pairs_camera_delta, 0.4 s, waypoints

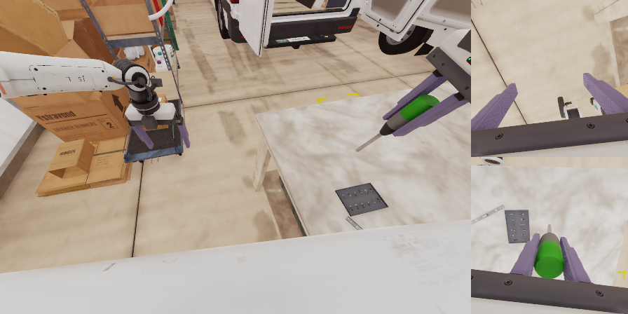R 388 -81 377, 0 44 90, -7 -90 44, 38. L -249 -48 589, 0 57 82, 100 -3 2, 128. Base. Camera 559, 0 -57 -82

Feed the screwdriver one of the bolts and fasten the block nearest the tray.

R: position x=+16 y=+12 z=-9 rotation rx=+0.0 ry=+1.3 rz=+2.0 grip=-10 | L: position x=+20 y=-9 z=+5 rotation rx=+0.3 ry=+1.3 rz=+2.0 | base forward=+0 left=+0 turn_left=-10.2
